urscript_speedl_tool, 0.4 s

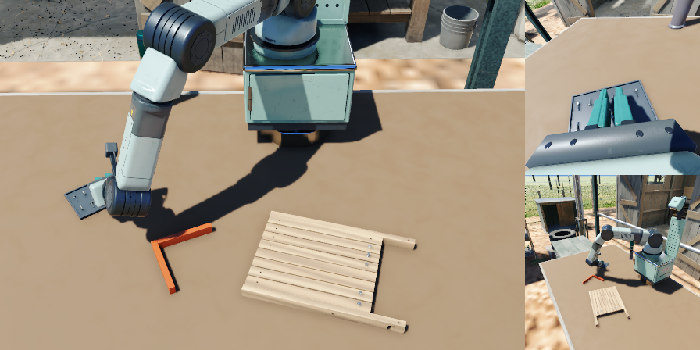R -366 883 956, -46 49 74, 85 0 52, 13. Camera 915, 0 67 74, 100 0 0

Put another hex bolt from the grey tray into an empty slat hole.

speedl(in_tool([-0.008, -0.003, 0.036, 0.01, 0.00, -0.01]), a=5)
rq_move(220)
